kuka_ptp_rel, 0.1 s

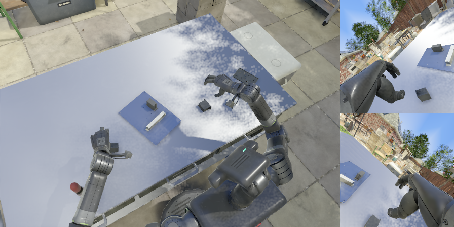R joints 33 46 -2 122 50 -75 14, 516 -291 257, 41 11 -91, 87 24 42, 67, tips 15 6 124, 23 88 125, 6 88 126, -10 40 66, -21 39 59. L joints 69 73 -60 118 55 -50 36, 525 286 227, 34 -6 -94, -90 28 -34, 43, tips 14 -18 124, 24 -76 125, 7 -76 125, -10 -40 66, -21 -39 60. Torso joints 253. Base. Camera 23 293 1244, 41 -28 -87, -50 -86 4

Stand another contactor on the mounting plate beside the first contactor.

R: GRIP(67.2)
L: PTP_REL {A1 -0.13, A2 -2.65, A3 -1.18, A4 -2.97, A5 0.52, A6 -1.40, A7 -2.77}
L: GRIP(42.7)
